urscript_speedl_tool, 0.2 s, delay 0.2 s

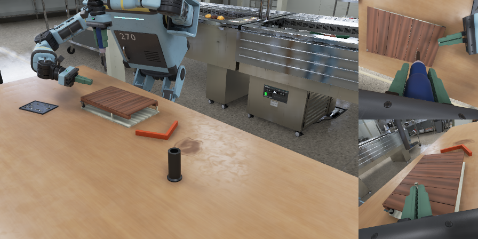R -409 501 1404, 96 24 -13, -15 6 -99, 2. L -332 327 1396, 4 100 -2, -79 4 61, 34. Base. Camera 619, 0 44 90, 100 0 0

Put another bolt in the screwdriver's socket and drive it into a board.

speedl(in_tool([0.006, 0.001, 0.062, -0.01, 0.07, -0.05]), a=5) # right
rq_move(248) # right
speedl(in_tool([0.011, 0.019, 0.030, 0.00, 0.00, 0.00]), a=5) # left
rq_move(208) # left
set_base([0.000, 0.000, 0.00])
